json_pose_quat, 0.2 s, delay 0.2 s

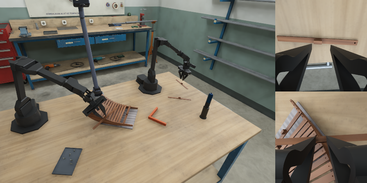R 327 -59 95, 23 43 -87, 21 -90 -38, 17. L 122 790 58, 0 1 -100, -99 14 0, 32. Camera 1048 -253 751, -72 43 -54, 49 87 4
{"right": {"position": [0.327, -0.059, 0.095], "rotation": [0.210, -0.965, -0.077, -0.138], "gripper": 0.017}, "left": {"position": [0.122, 0.790, 0.058], "rotation": [0.001, -0.656, 0.755, 0.002], "gripper": 0.032}}

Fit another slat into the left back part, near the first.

{"right": {"position": [0.325, 0.034, 0.094], "rotation": [0.173, -0.933, -0.248, -0.196], "gripper": 0.007}}
